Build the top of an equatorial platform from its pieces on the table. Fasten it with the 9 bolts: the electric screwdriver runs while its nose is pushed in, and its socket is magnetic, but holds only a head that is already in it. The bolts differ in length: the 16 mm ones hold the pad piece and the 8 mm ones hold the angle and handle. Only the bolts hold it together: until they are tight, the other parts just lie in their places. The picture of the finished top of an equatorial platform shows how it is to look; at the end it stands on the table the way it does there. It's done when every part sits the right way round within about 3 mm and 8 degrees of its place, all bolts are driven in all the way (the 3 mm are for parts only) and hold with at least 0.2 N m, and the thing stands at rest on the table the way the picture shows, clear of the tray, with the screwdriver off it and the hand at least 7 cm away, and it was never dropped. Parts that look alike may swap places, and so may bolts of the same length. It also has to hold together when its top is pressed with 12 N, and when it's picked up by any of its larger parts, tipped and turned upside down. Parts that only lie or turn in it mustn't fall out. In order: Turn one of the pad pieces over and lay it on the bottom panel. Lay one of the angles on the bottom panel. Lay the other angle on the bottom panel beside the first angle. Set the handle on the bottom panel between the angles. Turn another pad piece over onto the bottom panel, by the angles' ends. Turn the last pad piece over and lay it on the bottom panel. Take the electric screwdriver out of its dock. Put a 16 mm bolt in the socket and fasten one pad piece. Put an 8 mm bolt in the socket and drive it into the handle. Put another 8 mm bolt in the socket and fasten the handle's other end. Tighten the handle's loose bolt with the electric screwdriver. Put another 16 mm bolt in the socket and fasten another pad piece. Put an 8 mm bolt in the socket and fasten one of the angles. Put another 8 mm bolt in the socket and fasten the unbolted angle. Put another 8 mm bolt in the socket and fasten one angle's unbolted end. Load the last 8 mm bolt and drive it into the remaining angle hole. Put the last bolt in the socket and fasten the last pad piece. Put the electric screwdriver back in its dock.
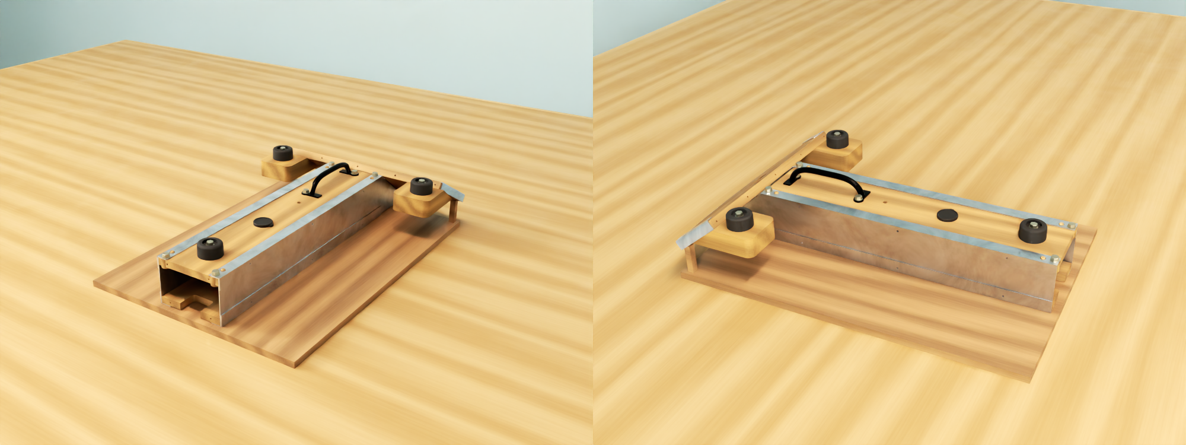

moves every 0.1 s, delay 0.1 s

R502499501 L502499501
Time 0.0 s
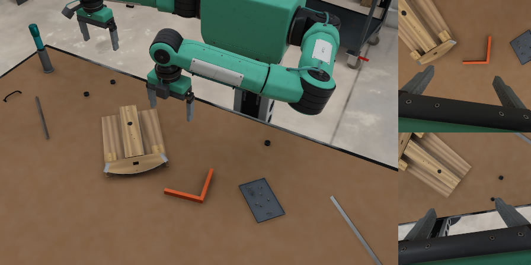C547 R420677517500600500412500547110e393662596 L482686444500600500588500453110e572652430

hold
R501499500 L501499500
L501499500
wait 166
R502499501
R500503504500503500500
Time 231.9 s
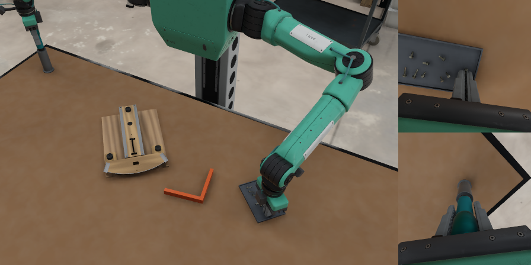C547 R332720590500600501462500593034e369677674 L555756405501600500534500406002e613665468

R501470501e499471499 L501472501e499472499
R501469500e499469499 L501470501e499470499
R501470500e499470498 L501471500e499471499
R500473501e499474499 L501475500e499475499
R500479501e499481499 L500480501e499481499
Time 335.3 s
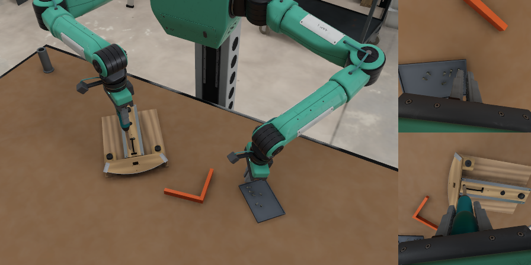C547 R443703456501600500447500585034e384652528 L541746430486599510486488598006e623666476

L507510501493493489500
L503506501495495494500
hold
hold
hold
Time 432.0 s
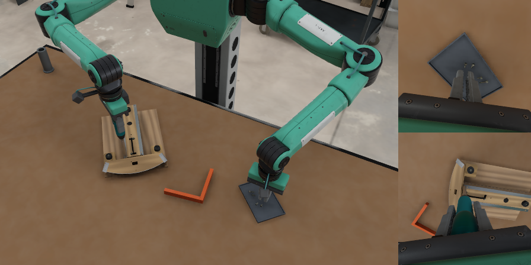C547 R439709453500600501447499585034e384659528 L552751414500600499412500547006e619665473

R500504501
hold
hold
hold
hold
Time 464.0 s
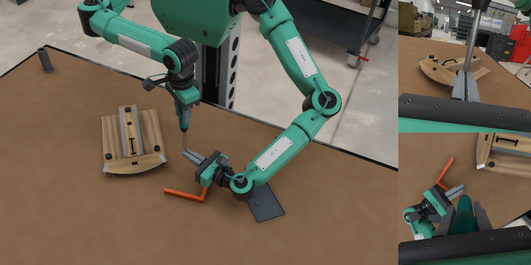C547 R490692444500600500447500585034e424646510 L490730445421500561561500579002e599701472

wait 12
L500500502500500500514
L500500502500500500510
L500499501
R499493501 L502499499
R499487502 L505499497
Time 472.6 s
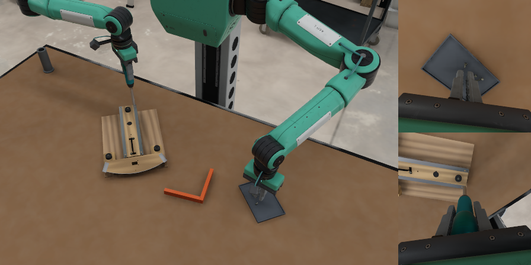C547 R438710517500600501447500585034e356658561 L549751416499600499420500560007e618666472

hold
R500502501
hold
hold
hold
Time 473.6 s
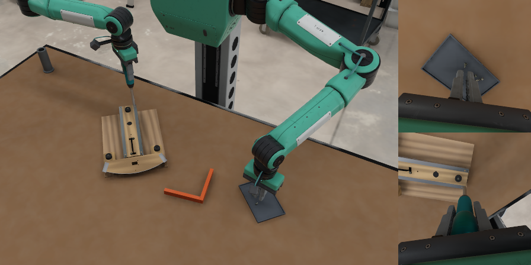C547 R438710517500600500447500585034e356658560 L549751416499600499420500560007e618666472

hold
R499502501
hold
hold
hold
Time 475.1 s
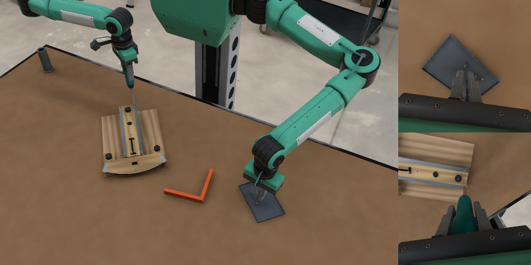C547 R438711517500600500447500585034e356658560 L549751416499600499420500560007e618666472

R499503501
hold
hold
hold
hold
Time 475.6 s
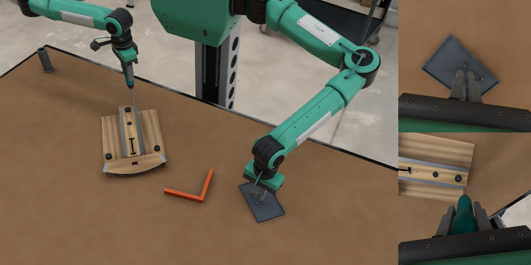C547 R438711517500600501447500585034e356658560 L549751416499600499420500560007e618666472

hold
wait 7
Re503532499
R500502502
R499502502
R500500502
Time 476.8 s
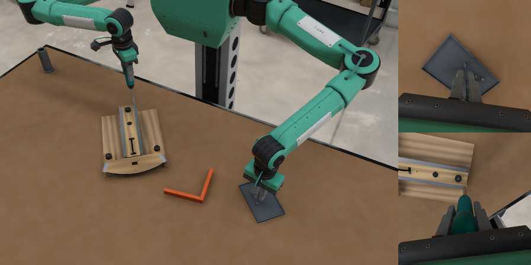C547 R438711517500600501447500585034e356666560 L549751416499600499420500560007e618667473

R500500502
R502499499502500502500
R505500493507500505500
R508502488512499507500e521492465
R510504485514499509500e526484461
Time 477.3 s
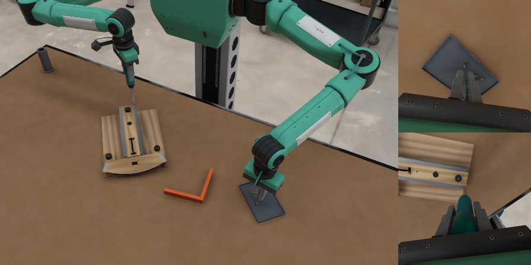C547 R440710515496600507447492585034e361664552 L549751416499600499420500560007e618667473

R510504486514500509500e528478462 Le498500499
R509505488513500509500e528476467
R506503492510500506500e522480476 Le499504499
R502498497505500503500e512482488
R500494500e506486495
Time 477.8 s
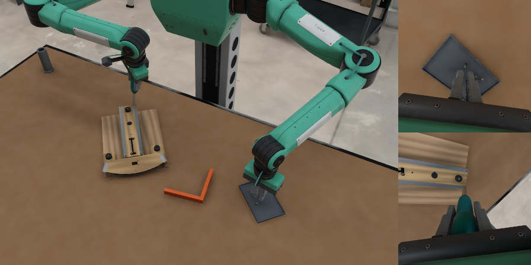C547 R444712508483594528450467580034e372654538 L549751415499600499420500560007e618666472

R501490500e505484497
R502491500 Le498502498
R502493500
hold
hold
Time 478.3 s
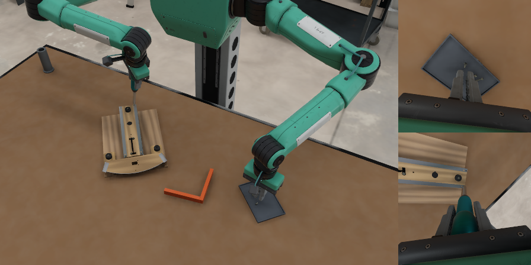C547 R445709507482594529450466580034e374648537 L549751415499600499420500560007e618667473

hold
hold
hold
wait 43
L500500501
L500502501
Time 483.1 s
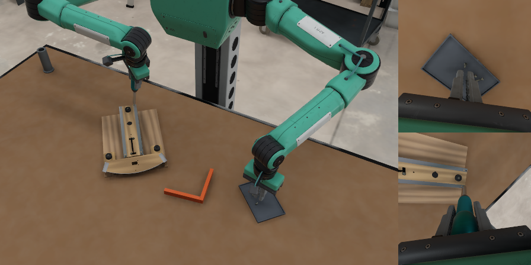C547 R445709507482594529450466580034e374648537 L549751416499600499420500560007e618667473

L499503501
L499503501
L500503501
L501504501
L500504501
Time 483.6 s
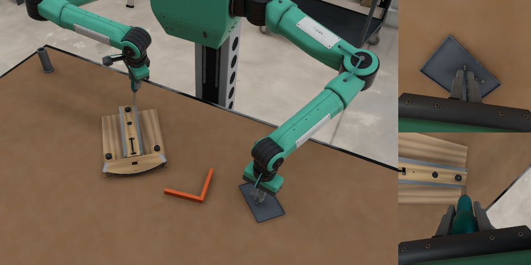C547 R445709507482594529450466580034e374648537 L549753415500600499420500560007e618668472

L500504501
L500504502
L500504502
L500503502
L500502501
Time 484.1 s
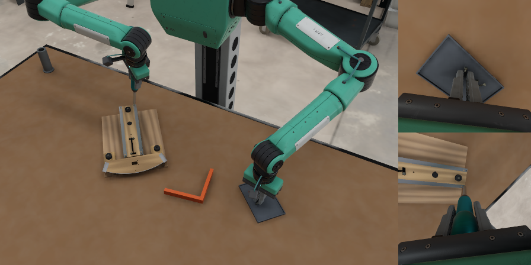C547 R445709507482594529450466580034e374648537 L549756416499600499420500560007e617668472

L500502501
L500502501
L499501501
L499501501
L500499501
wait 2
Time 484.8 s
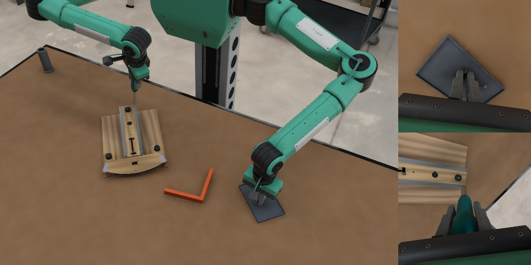C547 R445709507482594529450466580034e374648537 L549758416500600499420500560006e617669472

hold
hold
hold
L499499501500500500497
hold
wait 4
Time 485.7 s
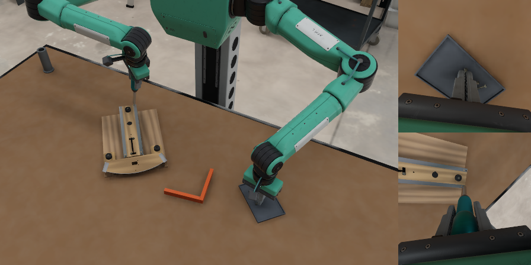C547 R445709507482594529450466580034e374648536 L549758416500600500420500560002e617669472

hold
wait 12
R502497499e503495498 L500496501
R506496494499500499500e508486495 L500492501
R511492486498500499500e513483491 L499486501
R516488478497500498500 L498479500
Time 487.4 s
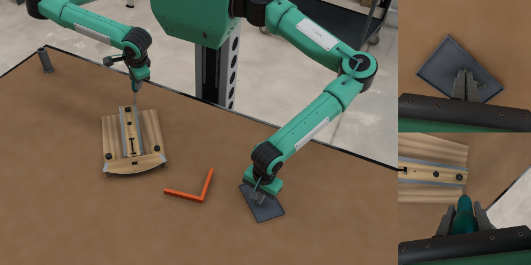C547 R446709506483594529450466580034e376645536 L549756415499600500420500560002e617669472

R521485472496500498500 L492476501501501501500
R523483467495500497500 L483475502502505503500
R524481465494500497500 L476478506504510507500
R525479463494500497500e526491483 L471481510507516511500
R526479462494500497500 L468486514508521515500
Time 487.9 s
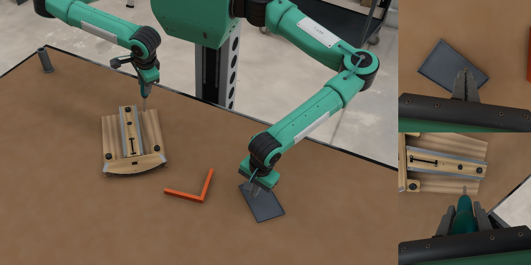C547 R457701490487597522449474582034e386641528 L543745416494600503425494566002e617667471

R526480462494500496500 L466489516509524520500
R525482463494500496500 L466492517508525523500
R525482463494500497500 L466492517506525524500
R526482464494500497500 L466492518504525526500
R527482464494500497500 L467492519503524527500
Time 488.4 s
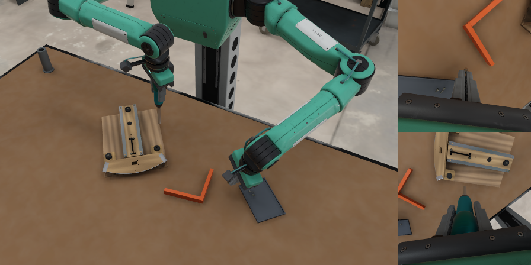C547 R471692469493599513448485584034e402637519 L525740424466590526468463587002e613670469

R526482464494500497500 L468492519501522528500
R525484465494500497500 L467492519500521529500e489516496
R522489468495500497500 L467492519498519530500
R518495473496500498500 L467491518497517531500
R513500481496500498500 L469490520496515532500
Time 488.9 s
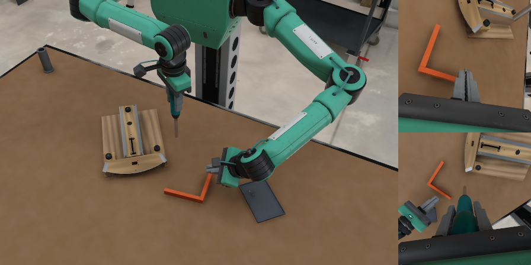C547 R485684449498600504447496585034e420635513 L507736433440565547526461588002e609678468

R507505490 L472490520496513531500
R502505497 L476491518496510528500
R500502500 L480491515496507524500
L485492511496505518500
L490494508497503512500
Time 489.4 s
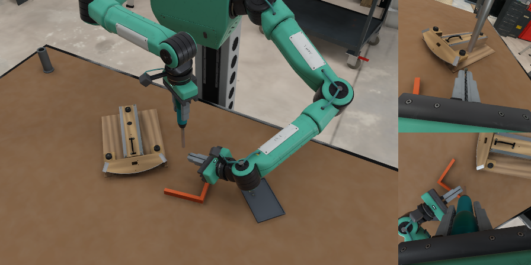C547 R489686443500600500447500585034e426637511 L493732442425532558559490580002e604691469

L494496506499501507500
hold
L499499502
hold
hold
hold
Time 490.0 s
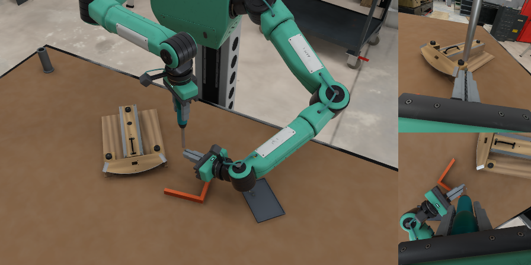C547 R489686443500600500447500585034e426637511 L490730444423524560561499579002e603694470

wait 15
R500498502
R502500503
R503502503
R503503503
R502503503
R501503503
R500503503
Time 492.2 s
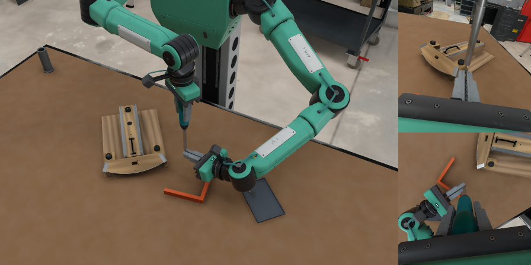C547 R490688444500600500447500585034e426638511 L490730444423524560561499579002e603694469

R499502502
R499501502
R500501502
hold
R500500502
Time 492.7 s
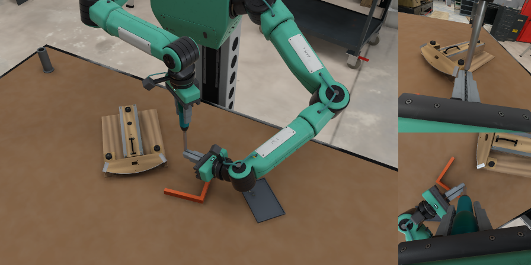C547 R490690444500600500447500585034e426639511 L490730444423524560561499579002e603694469

R499500502
R499500502
R500498502
R500497502
hold
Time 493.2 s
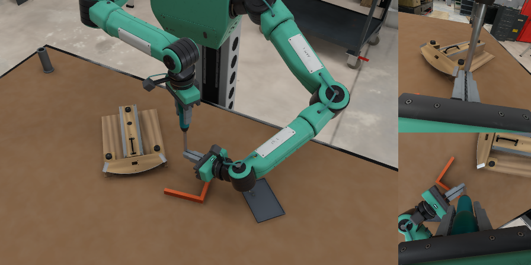C547 R491691444500600500447500585034e426640511 L490731444423524560561499579002e603694469

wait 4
R499497502
R499496502
R499496502
hold
R499499501
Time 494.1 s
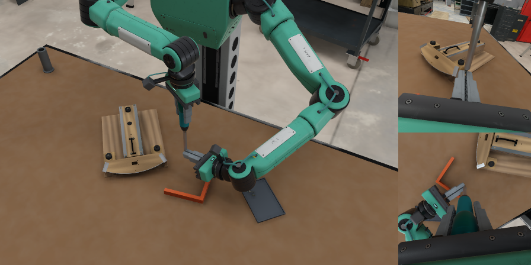C547 R490690444500600500447500585034e426639511 L490730444423524560561499579002e603694469

R499500501
R499500501
R500500502
R500501502
R500501502
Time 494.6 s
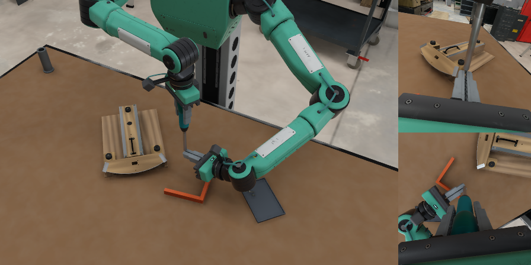C547 R490691444500600500447500585034e426640511 L490731444423524560561499579002e603694470

R500498502
hold
hold
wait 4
R499500502
R499501502
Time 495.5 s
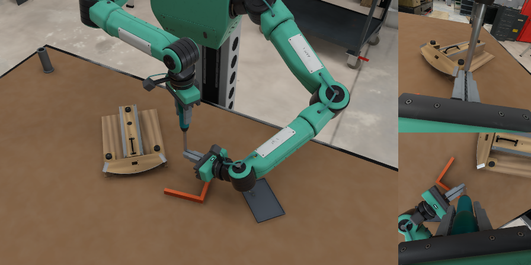C547 R490691444500600500447500585034e426639511 L490731444423524560561499579002e603694469

R499503501
R499504501
R500504501
R500503502499500500500
hold
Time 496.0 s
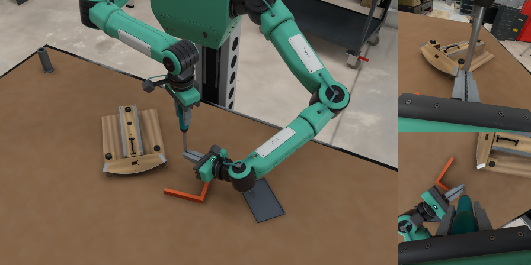C547 R490692444500600501447499585034e426640511 L490731444423525560561499579002e603694469

hold
R500501501 L499497502502500503500
R500502502 L499497502504500505500
L500498502505500507500
R499501502 L500497502505500507500
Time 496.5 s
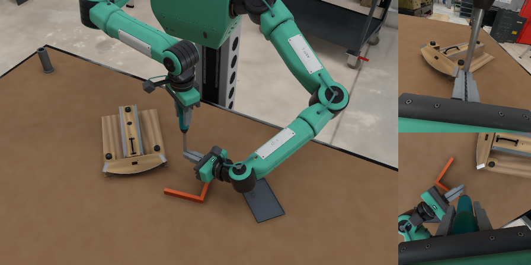C547 R490693444499600501447499585034e426640511 L490731444423521560561499579001e602696470

L499497502506500507500
R499501501 L498497502506500507500
L498497502505500507500
L499497502505500507500
R500500501 L499497503504500506500
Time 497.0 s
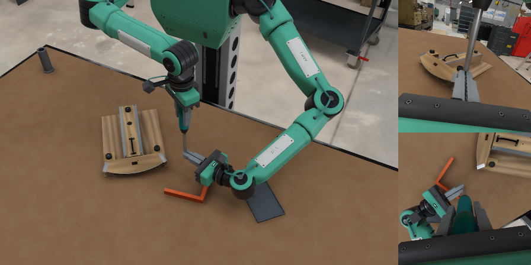C547 R490693444500600501447499585034e425640511 L490731445421506561561499579001e600701471

R500500501
hold
hold
R500499502
R500498501
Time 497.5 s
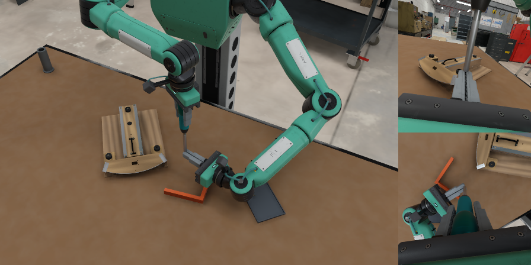C547 R490693444499600501447499585034e426640511 L490731445421500561561500579001e599703472

R500497501
R500497501
R500497502
R500497502
hold
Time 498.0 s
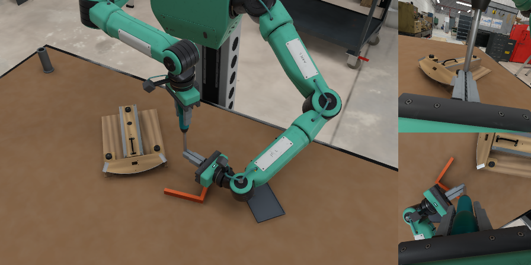C547 R490692444499600501447499585034e426640511 L490730445421500561561500579001e599703472

hold
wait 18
L499499501500500499510
hold
hold
L500499502
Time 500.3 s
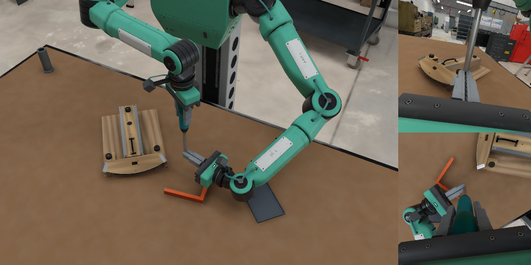C547 R490692444499600500447499585034e425640511 L490731445421500561561499579001e599703472

hold
hold
R499497502 L500499501
R499491502 L503499498
R498484503 L507498494
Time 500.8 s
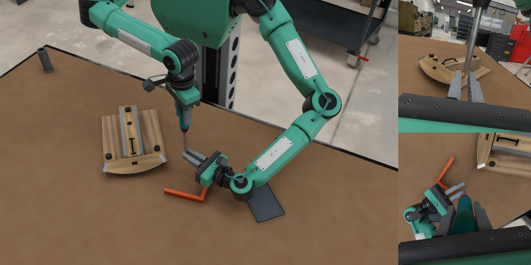C547 R490692444500600500447500585034e425640511 L490731445421500561561499579011e599703472

R491478510 L511498488
R482477520 L514499483499500499500
R472481529 L516500480498500495500
R465488536 L519502479496500490496
R462494540 L525504480494500483500
